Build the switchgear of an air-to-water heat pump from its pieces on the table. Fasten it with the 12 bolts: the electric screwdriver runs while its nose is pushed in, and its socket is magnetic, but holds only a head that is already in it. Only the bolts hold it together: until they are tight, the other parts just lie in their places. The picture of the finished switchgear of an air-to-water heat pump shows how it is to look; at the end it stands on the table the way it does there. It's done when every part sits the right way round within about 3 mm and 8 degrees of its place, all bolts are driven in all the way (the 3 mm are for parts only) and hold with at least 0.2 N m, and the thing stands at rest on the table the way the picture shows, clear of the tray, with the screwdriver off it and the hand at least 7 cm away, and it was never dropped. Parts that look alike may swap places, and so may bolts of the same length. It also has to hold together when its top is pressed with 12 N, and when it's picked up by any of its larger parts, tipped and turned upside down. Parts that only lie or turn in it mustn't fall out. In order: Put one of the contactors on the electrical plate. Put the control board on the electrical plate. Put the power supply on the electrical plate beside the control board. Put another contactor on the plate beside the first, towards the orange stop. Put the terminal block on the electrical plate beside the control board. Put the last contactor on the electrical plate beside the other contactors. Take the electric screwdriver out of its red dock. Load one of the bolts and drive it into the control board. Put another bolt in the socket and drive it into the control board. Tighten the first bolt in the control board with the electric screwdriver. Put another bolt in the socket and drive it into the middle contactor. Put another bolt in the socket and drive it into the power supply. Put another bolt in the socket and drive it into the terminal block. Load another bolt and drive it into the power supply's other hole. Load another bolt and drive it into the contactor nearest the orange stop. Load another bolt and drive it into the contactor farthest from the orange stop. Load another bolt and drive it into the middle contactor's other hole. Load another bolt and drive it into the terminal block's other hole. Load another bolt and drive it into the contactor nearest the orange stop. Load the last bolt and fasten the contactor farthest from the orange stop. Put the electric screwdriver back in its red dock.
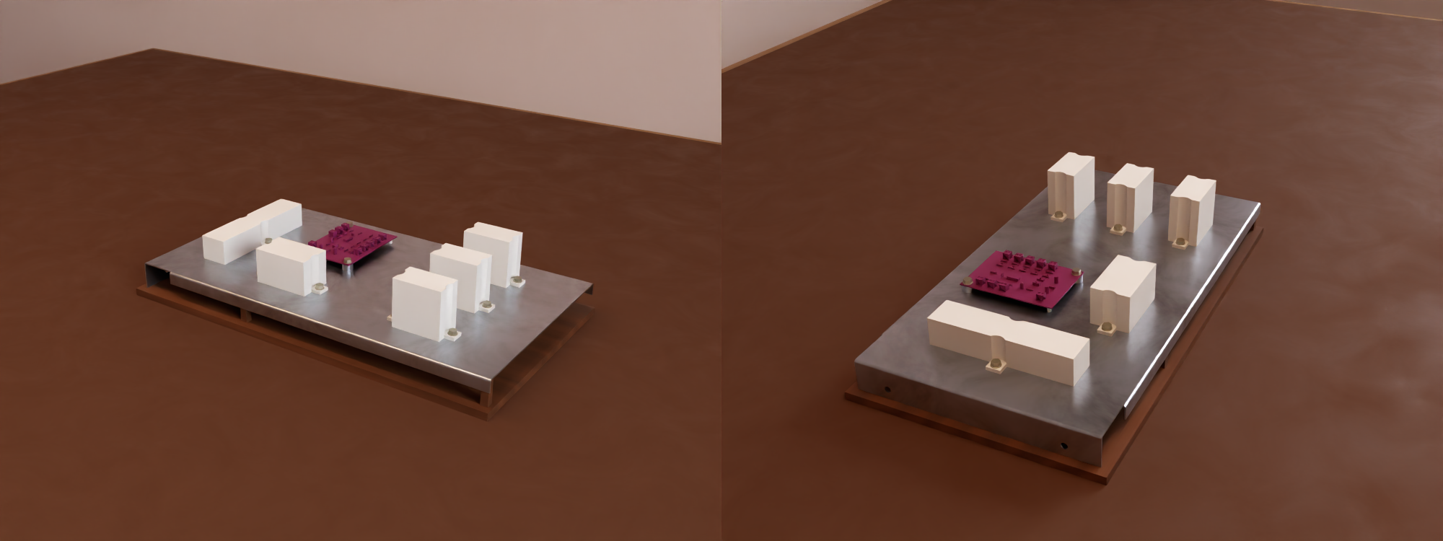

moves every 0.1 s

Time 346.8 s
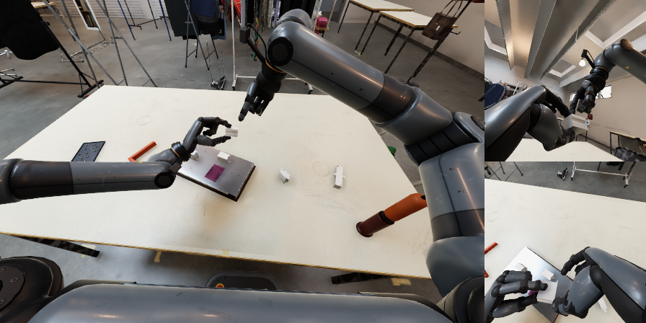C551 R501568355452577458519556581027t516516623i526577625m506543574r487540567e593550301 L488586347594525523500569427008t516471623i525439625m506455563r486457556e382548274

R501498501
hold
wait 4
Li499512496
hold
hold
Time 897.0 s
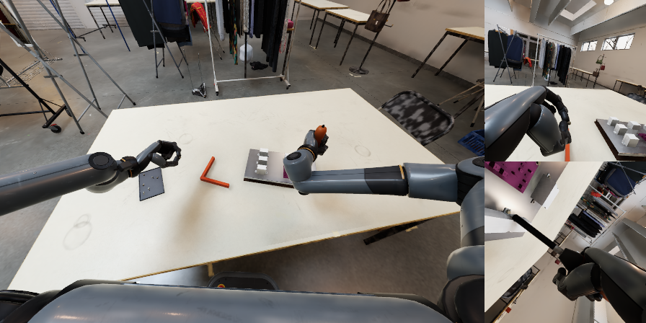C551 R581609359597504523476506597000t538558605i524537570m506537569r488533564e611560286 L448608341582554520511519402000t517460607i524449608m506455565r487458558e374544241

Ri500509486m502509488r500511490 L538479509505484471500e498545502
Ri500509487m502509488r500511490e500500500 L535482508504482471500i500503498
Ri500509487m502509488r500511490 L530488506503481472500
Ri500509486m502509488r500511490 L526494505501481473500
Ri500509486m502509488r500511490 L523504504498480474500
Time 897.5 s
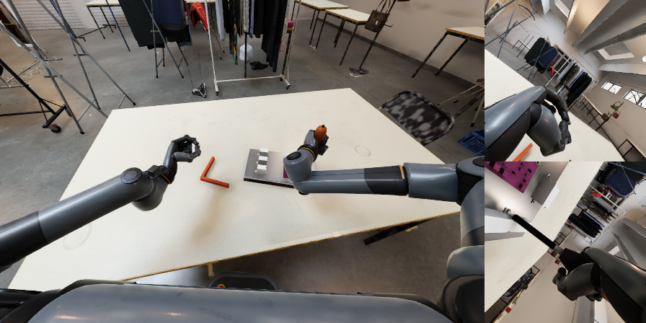C551 R581609359597504523476506597000t538558605i524537570m506537569r488533564e611560286 L467600347586507551551507414000t517460607i524450608m506455565r487458558e377573242

Ri500509486m502509488r500511490 L522510504495479474500
Ri500509486m502509488r500511490 L522519502493479475500
Ri500509486m502509488r500511490 L522527499491480475500e554567488
Ri500509486m502509488r500511490 L523536496488482476500
Ri500509486m502509488r500511490 L523541495486483477500
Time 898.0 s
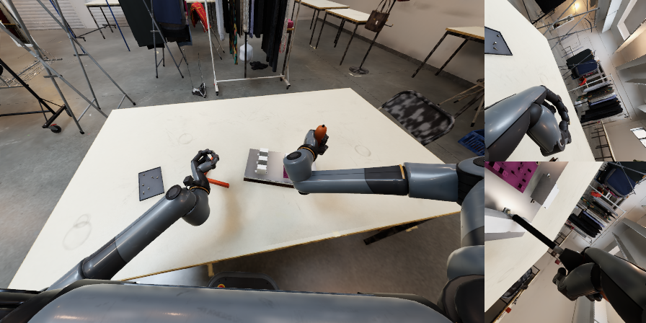C551 R581609359597505523476506597000t538558605i524537570m506537569r488533564e611560286 L479611349559485580572465440000t517460607i524450608m506455565r487458558e401609238

Ri500509486m502509488r500511490 L521540496487486480500
Ri500509486m502509488r500511490 L518534497489489483500
Ri500509486m502509488r500511490 L513525498491493488500
Ri500509486m502509488r500511490 L508517498494496493500
Ri500509486m502509488r500511490 L504508498497498497500
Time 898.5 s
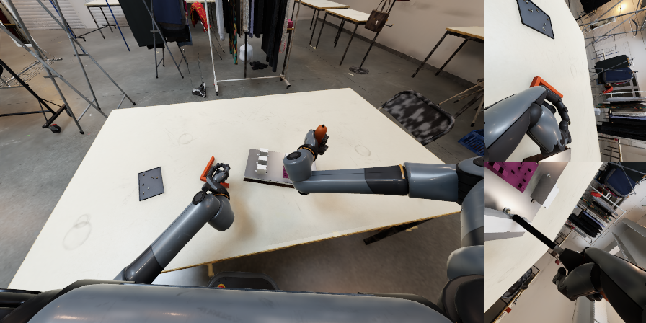C551 R581609359597505523476506597000t538558605i524537570m506537569r488533564e610560286 L487625348542486590569440459000t517460607i524450608m506455565r487458558e420620235

Ri500509486m502509488r500511490 L501502499
Ri500509486m502509488r500511490 L500500500
Ri500509486m502509488r500511490
Ri500509486m502509488r500511490
Ri500509486m502509488r500511490
Ri500509486m502509488r500511490
Ri500509486m502509488r500511490
Ri500509486m502509488r500511490
Ri500509486m502509488r500511490
Ri500509486m502509488r500511490
Ri500509486m502509488r500511490
R500496500i500509486m502509488r500511490
R500490500i500509486m502509488r500511490
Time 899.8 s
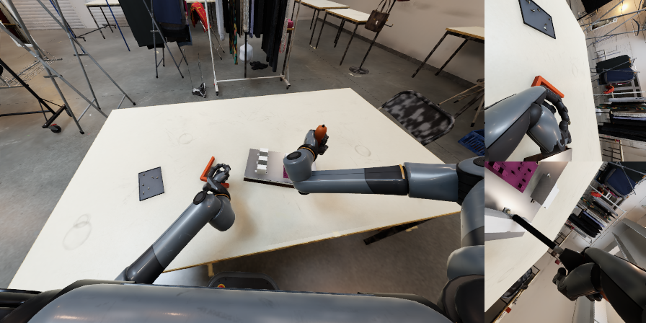C551 R581608359597504523476506597000t538558605i524537570m506537569r488533564e611559285 L487625348542487590569440459000t517460607i524450608m506455565r487458558e421620235

R499481500i500509486m502509488r500511490
R497471499499500501500i500509486m502509488r500511490
R487471498492497501500i500509486m502509488r500511490
R473479497480491500500i500509486m502509488r500511490
R463487496472487499500i500509486m502509488r500511490e495481508
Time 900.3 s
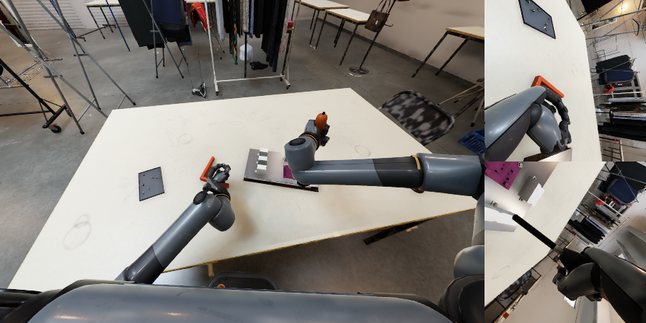C551 R575597358595508529470519594000t538558605i524537570m506537569r488533564e612553285 L487625348542487590569440459000t517460607i524450608m506455565r487458558e421620235

R459492496468486499500i500509486m502509488r500511490
R458493496468486500500i500509486m502509488r500511490
R457492496469484501500i500509486m502509488r500511490
R457491496470482502500i500509486m502509488r500511490
R457491496471479503500i500509486m502509488r500511490
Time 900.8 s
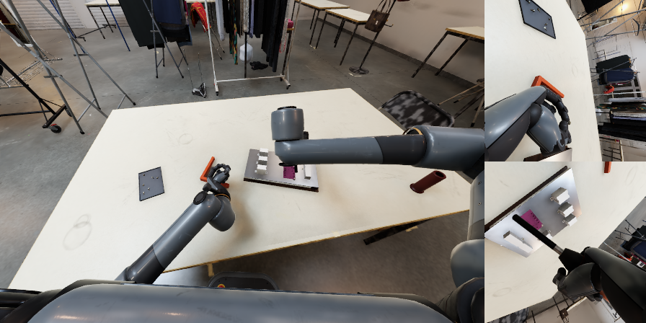C551 R554592355585528545449566555000t538558605i524537570m506537569r488533564e605545292 L487625348542487590569440459000t517460607i524450608m506455565r487458558e421620235

R458491496474477506500i500509486m502509488r500511490e489485509
R458491496477475508500i500509486m502509488r500511490 Le501502499
R460493496480473510500i500509486m502509488r500511490e495492502
R462495496482471513500i500509486m502509488r500511490 Le499507500
R463491498486471515500i500509486m502509488r500511490
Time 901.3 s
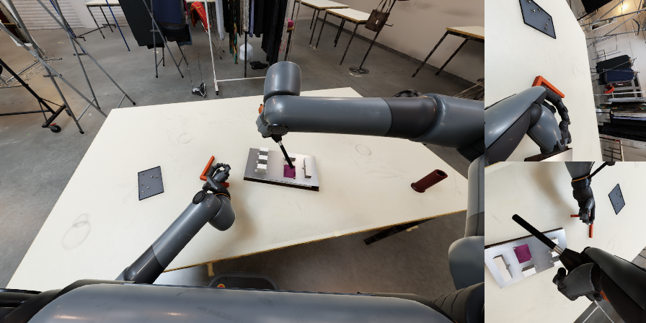C551 R532586353551559562427568495000t538558605i524537570m506537569r488533564e601539295 L487624348542487590569440460000t517460607i524450608m506455565r487458558e421620235

R464493498488471517500i500509486m502509488r500511490
R464495499491471519500i500509486m502509488r500511490
R462494501495472521500i500509486m502509488r500511491
R461495501498473523500i500509486m502509488r500511491
R461495500501474524500i500509486m502509488r500511491
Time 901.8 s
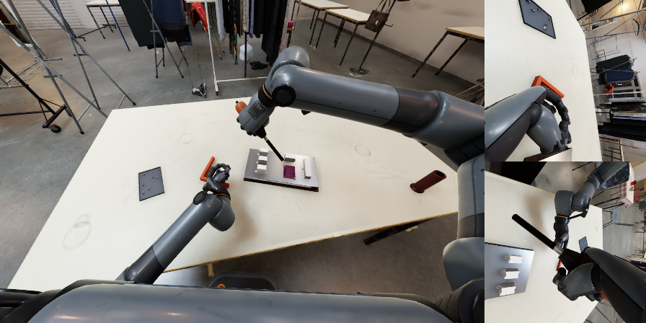C551 R511585354492575565425539446000t538558605i524537570m506537569r488533564e601545295 L487625348542487590569440459000t517460607i524450608m506455565r487458558e421620235

R461496500505476526500i500509486m502509488r500511490
R462498499507479528500i500509486m502509488r500511490
R464500499509481529500i500509486m502509488r500511490
R465501500511482529500i500509486m502509488r500511491
R466501500511484529500i500509486m502509488r500511491
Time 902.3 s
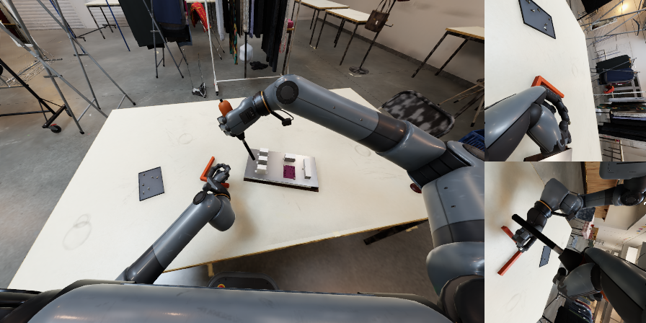C551 R488584355434546559440514421000t538558605i524537570m506537569r488533564e599565295 L487625348542487590569440459000t517460607i524450608m506455565r487458558e421620235

R466501499511486529500i500509486m502509488r500511491
R470503499510487526500i500509486m502509488r500511491
R475507499508490520500i500509486m502509488r500511491e471536497 Lt502498499
R484510499505494512500i500509486m502509488r500511491
R493512499502497505500i500509486m502509488r500511490
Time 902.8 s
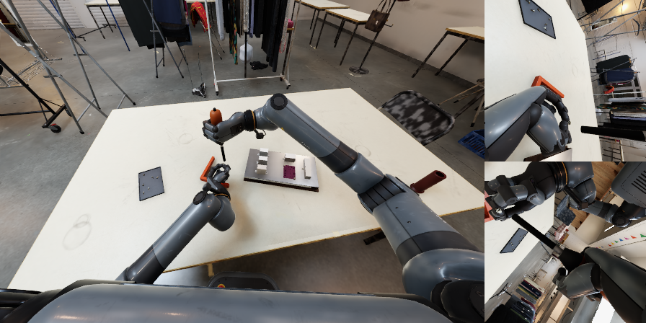C551 R472587355412505547453504412000t538558605i524537570m506537569r488533564e585587293 L487625348542487590569440459000t517460607i524450608m506455565r487458558e421620235

R500510499i500509486m502509488r500511490
R501505500500500499500i500509486m502509488r500511491
R500501500500500498500i500509486m502509488r500511491
Ri500509486m502509488r500511491
R500499499i500509486m502509488r500511491
